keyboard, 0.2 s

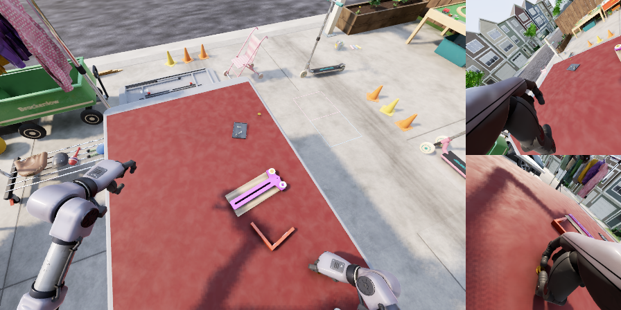R 333 866 15, -1 100 0, -87 -1 49, 2, tips 16 34 108, 22 58 109, 5 45 63, -12 43 55, -28 40 51. L -361 600 280, 0 97 26, -34 24 -91, 24, tips 16 -20 108, 23 -74 110, 5 -43 74, -11 -40 66, -27 -37 60. Base. Head 0 58. Camera 1627, 0 85 53, 100 0 0

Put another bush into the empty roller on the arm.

R> r3 x1 L> d5 s1 k1 l2 x6 index 0 2 0
